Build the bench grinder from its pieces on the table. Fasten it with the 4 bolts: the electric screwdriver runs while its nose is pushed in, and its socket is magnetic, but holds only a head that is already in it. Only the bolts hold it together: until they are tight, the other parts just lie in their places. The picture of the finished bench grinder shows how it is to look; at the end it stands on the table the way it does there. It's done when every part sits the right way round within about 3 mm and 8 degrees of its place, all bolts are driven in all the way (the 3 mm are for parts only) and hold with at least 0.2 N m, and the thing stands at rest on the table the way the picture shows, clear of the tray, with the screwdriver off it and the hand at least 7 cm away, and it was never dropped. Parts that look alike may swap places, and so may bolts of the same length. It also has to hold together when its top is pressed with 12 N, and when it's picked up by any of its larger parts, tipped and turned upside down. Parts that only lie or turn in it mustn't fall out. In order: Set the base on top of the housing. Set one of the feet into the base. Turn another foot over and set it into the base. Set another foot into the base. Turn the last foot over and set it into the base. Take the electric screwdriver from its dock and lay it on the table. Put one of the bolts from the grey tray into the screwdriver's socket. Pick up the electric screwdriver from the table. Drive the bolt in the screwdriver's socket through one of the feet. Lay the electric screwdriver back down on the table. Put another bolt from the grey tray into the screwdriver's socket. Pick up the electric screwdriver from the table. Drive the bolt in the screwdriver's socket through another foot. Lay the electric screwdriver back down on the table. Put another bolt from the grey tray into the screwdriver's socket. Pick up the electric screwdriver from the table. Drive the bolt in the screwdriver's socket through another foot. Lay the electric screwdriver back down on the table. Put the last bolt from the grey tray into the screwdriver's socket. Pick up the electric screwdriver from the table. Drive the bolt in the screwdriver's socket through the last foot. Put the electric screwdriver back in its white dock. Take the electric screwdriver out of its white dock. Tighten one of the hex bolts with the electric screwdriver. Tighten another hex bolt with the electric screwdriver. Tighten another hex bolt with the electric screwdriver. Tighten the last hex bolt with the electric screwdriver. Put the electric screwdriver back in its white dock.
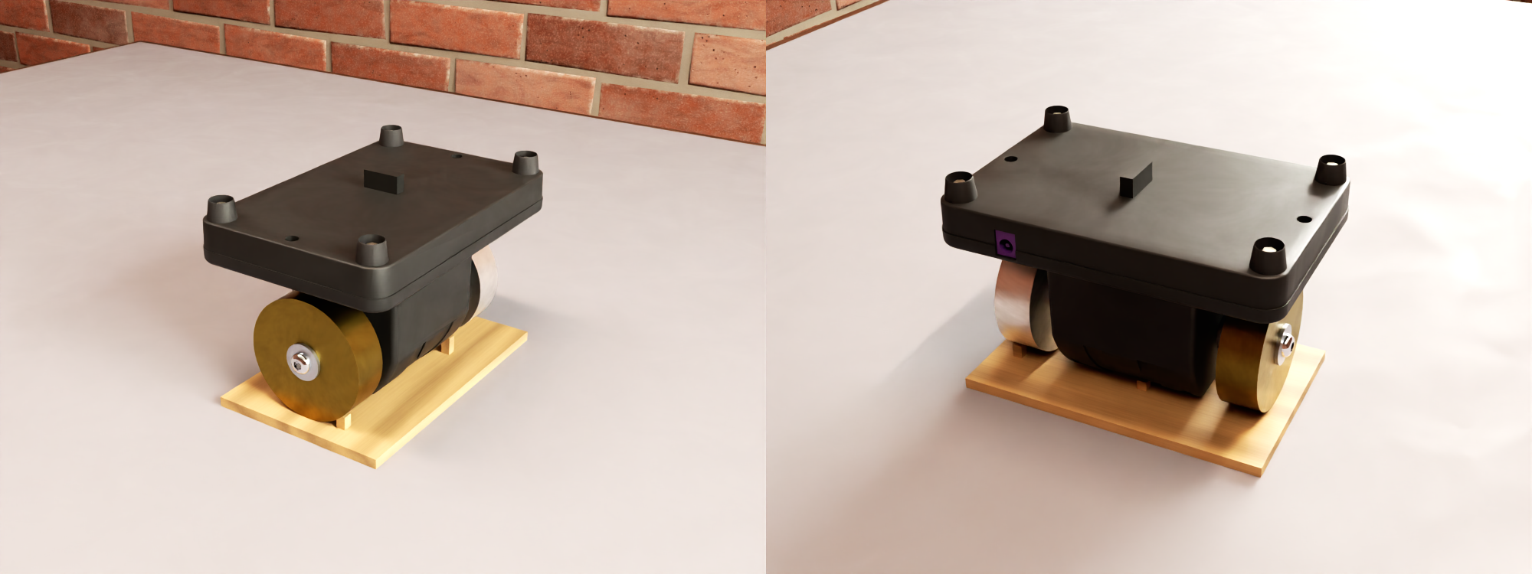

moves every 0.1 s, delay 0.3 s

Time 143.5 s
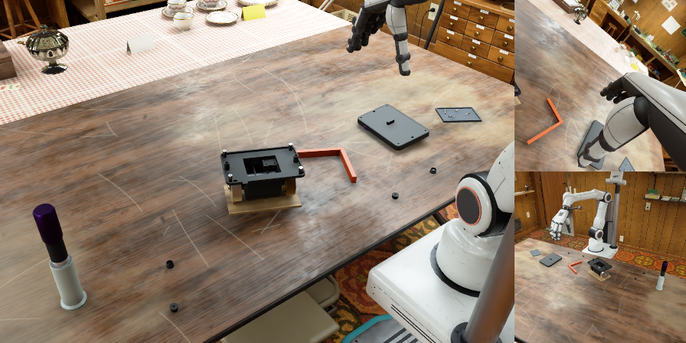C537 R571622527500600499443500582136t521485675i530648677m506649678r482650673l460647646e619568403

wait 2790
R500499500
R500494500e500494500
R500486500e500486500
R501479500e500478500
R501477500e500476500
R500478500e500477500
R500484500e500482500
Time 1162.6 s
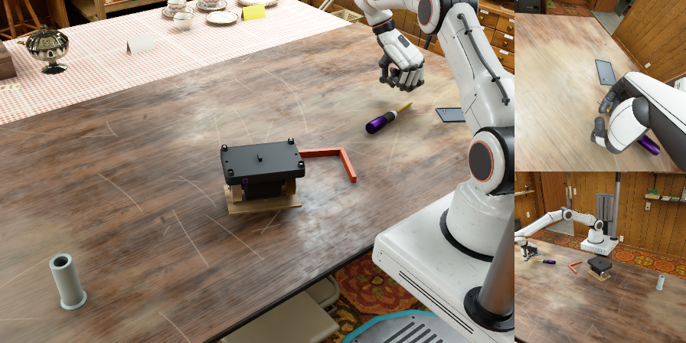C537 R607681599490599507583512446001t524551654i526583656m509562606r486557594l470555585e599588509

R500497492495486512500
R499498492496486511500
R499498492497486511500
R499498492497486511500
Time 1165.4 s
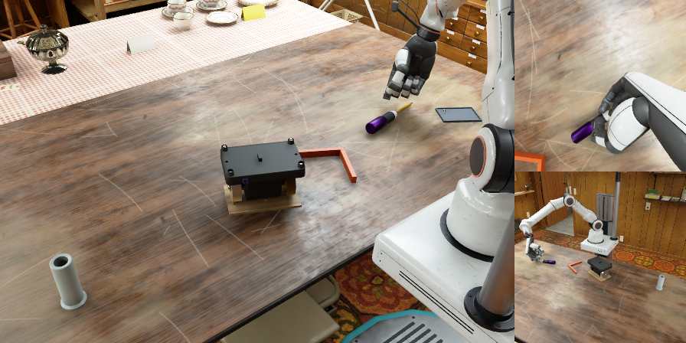C537 R594675572454564438508572568001t524551654i526583656m509562606r486557594l470555585e618566494

R495496488511488506500
R495495487511487505500
R496495487511487505500
R496496487512487505500
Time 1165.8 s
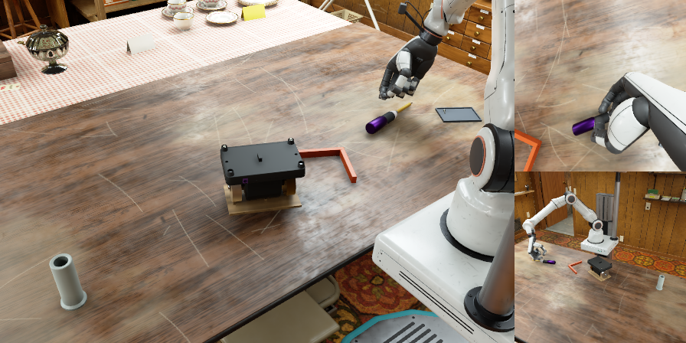C537 R593674568460569439485561578001t524551654i526583656m509562606r486557594l470555585e619562490

R496497489512488504500
R495496490513488503500
R496496492513489502500
R497497493514489502500
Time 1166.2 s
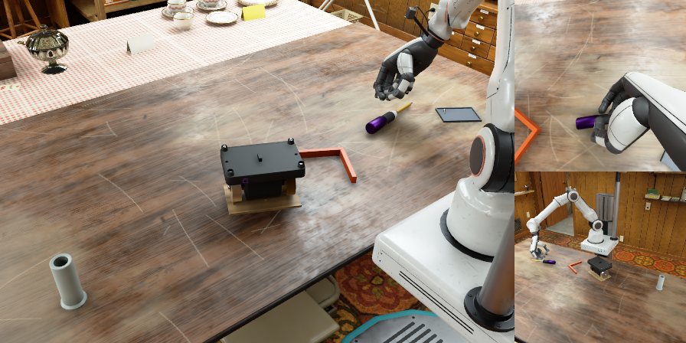C537 R591673563467577445464544582001t524551654i526583656m509562606r486557594l470555585e619557484

R498497494514489501500
R498497495514489501500
R497497495514489500500
R497498495514489499500
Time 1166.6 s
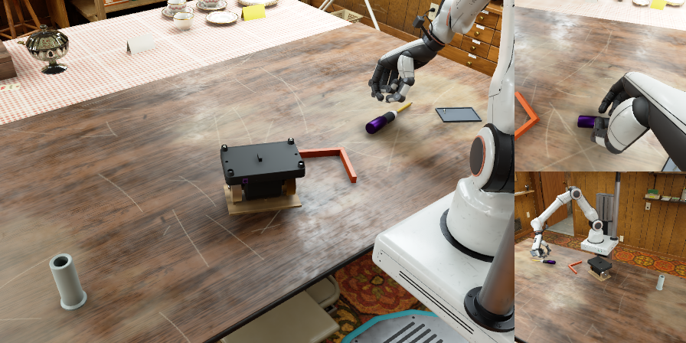C537 R589672560474586457448525582001t524551654i526583656m509562606r486557594l470555585e618553478

R497497495513490499500
R498498495511492499500
R499499497508494499500
R500499498505496499500
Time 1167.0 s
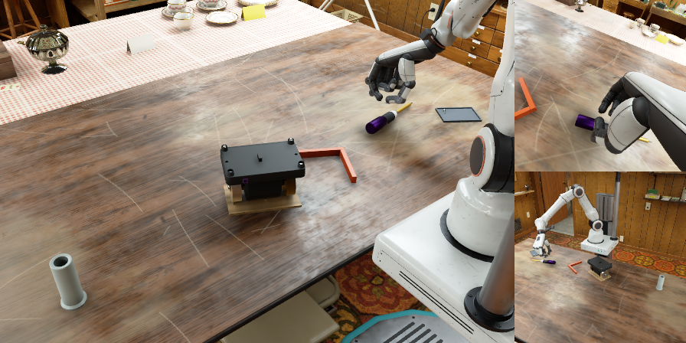C537 R589672560481594473435508575001t524551654i526583656m509562606r486557594l470555585e617549472

R500499498
hold
hold
hold
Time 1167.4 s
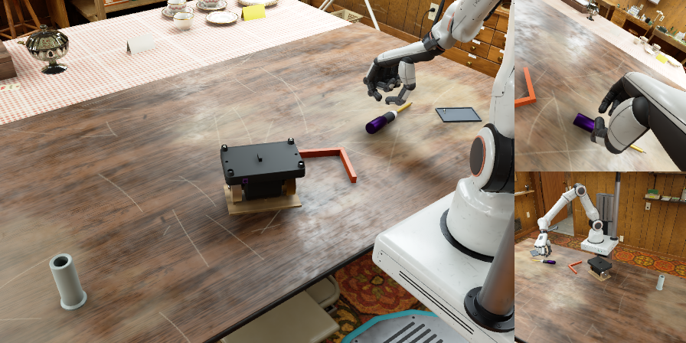C537 R588671559485598484427500569001t524551654i526583656m509562606r486557594l470555585e617548468

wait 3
Rt500499501i500500501
Rt500493508i498510511m499501506r500500503
Rt500477519i496532521m498511538r499498522l502496510
Rt501450521i499550519m496548565r497524562l500504543
Rt498447511i503548506m498581558r492571572l494543566
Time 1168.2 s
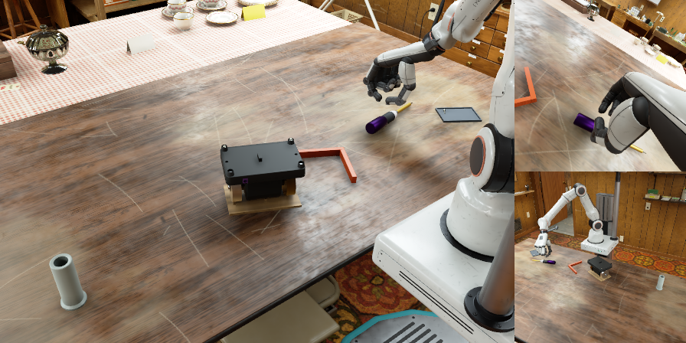C537 R588671559485597484427500569002t524550655i525584658m509562606r486557594l470555585e617548468

Rt498463501i503528498m499571528r497589547l490587547
Rt498484498i505512498r500555514l492575516
Rt499494498i504503499m500512499r502523498l496541494
Rm500504500r501511498l499516493
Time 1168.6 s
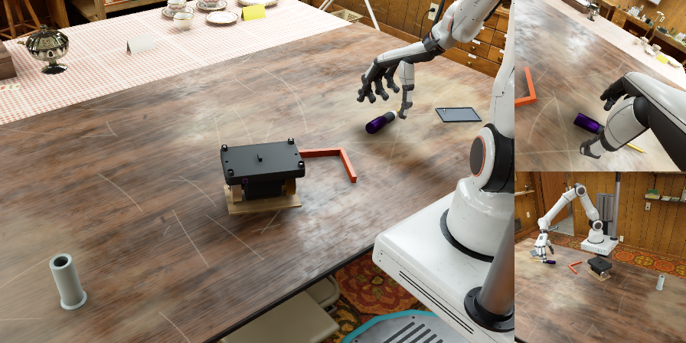C537 R588672559485597484427500569118t523495677i525642678m505626677r481604671l469580648e617548468

hold
Rl499504498
hold
hold
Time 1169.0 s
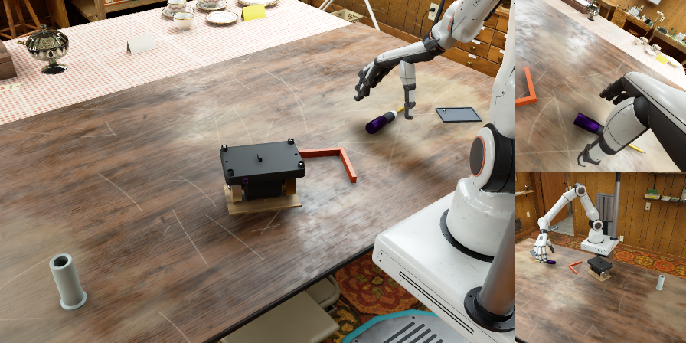C537 R588671559485597484427500569136t522485675i529643679m506649678r482648673l461644647e617548468

Rl500501500
hold
hold
hold
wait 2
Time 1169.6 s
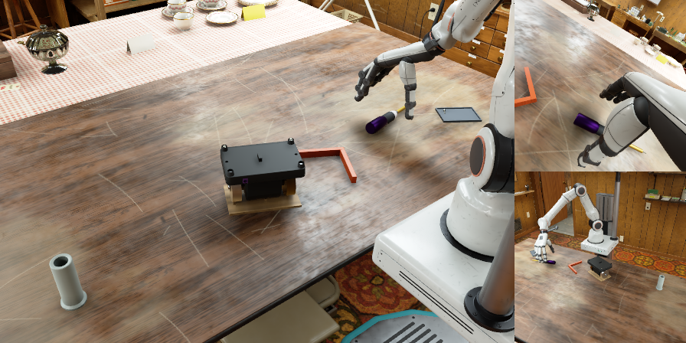C537 R588671559485597484427500569136t522485675i529642679m506649678r482650672l460646647e617548468

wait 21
R500500500t500512502i501500499m500495500r500495500l500496502
R500503499t500517502i501494499m500489500r500489500l500491504
R500506499t500517501i501495499m500488500r500488500l500490505
R500510499501500500500t500512500i500496498m500488500r500488500l500490504
R501511500t499512500i500493499m500488500r500488500l500490503
R500512499t499514500i500489500m500488500r500488500l500490502
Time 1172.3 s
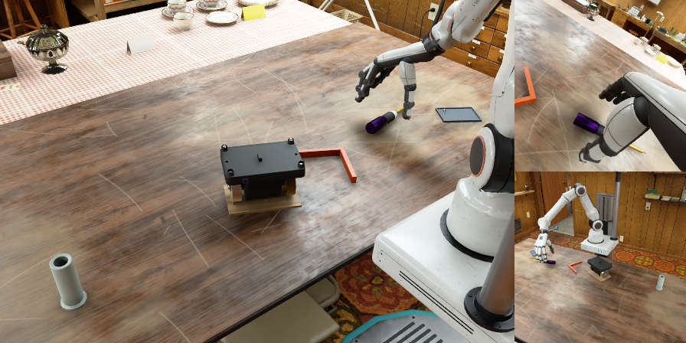C537 R588672559485597484427500569124t522495677i530638680m506643678r483644673l461638650e617548468

R500511499t500513500i500488500m500488500r500488500l500490500
R500510499t500510500i500488500m500488500r500488500l500490500
R500509500t500502500i500489500m500488500r500488500l500496500
R500509499t500501500i500489500m500495500r500495500l500496500
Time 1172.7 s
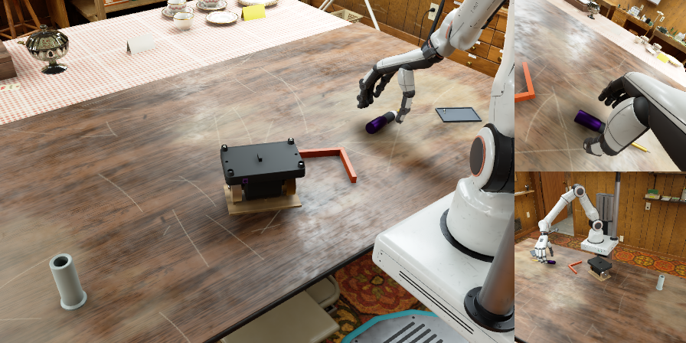C537 R588677559485598484427500569093t521513677i530628678m506627678r483627672l461623655e617549471

R499509499t500501500i500495500m500495500r500495500
R500508499t500503500i500496500m500496500
R500507499t500502500m500499500
R500505500t501511499i500493499m500497499
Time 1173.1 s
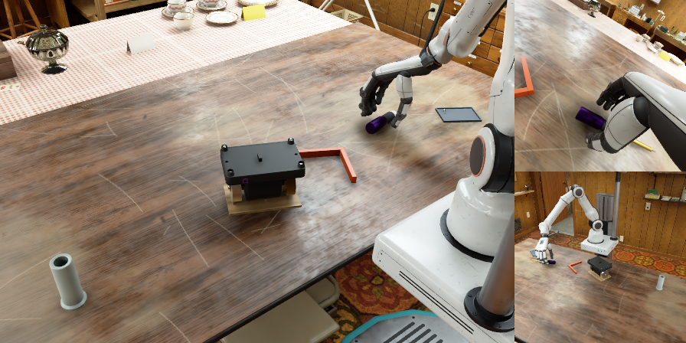C537 R588682559485598484428500569071t521521677i530613678m506613678r483613673l461615655e618551474

Rt501519497i500489498m500495499
R500500499t500498500i500502500m500499500
Rt499496501i500501501m500500501r500498500l500498500
Rt499498502i500498501m500496501r500495500l500496500
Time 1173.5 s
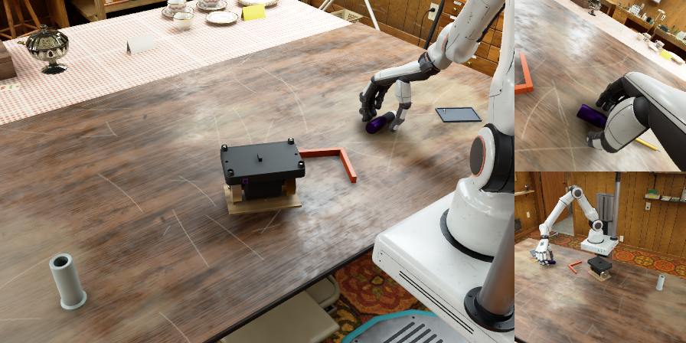C537 R588685559485598484428500569057t522529676i530605678m506609677r483611673l461612655e618552476

Rt500503500i500496500m500495500l500496500
Rt500504500i500495500m500495500r500495500l500496500
Rt500504500i500495500m500495500r500495500l500496500
Rm500495500r500495500l500495500
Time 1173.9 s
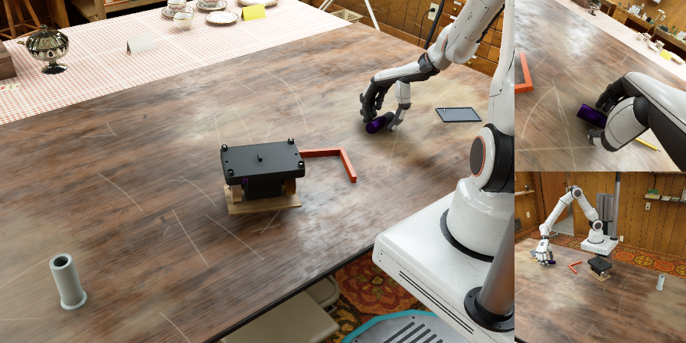C537 R588685559485598485428499569052t521531677i530602678m506605678r483607673l461609655e618552476

Rt500504500i500495500m500495500r500495500l500495500
Rt500504500i500495500m500495500r500495500l500495500
Rt500504500i500495500m500495500r500495500l500495500
Rt500504500i500495500m500495500r500495500l500495500
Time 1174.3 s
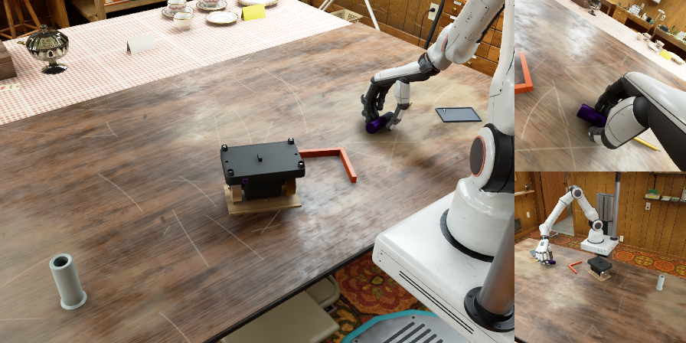C537 R588685559485598485428499569042t521535677i530597678m506599678r483602673l461605655e618552476

Rt500499500i500495500m500495500r500495500l500495500
Ri500500499m500495500r500495500l500495500
Ri500501500m500495500r500495500l500495500
Rt500508498i500496499m500499499r500493500l500493500
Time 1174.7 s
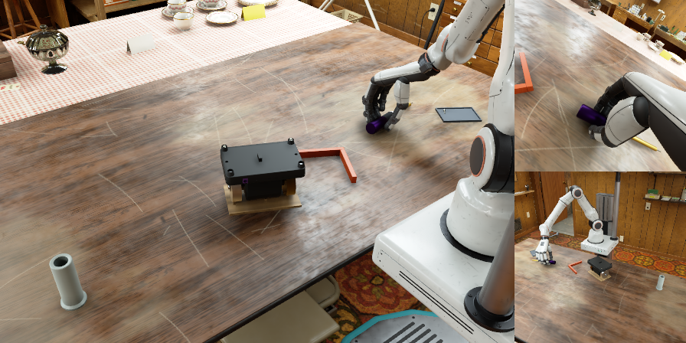C537 R588685559485598485428499569032t521538677i530592678m506592678r483594673l461597655e618552476

Rt502522495i500488498m500497498
Rt503533490i499483495m500493497
Rt504537488i499481494m500491496r500495498
R500496500i499480493m500490496r500494498l500499500
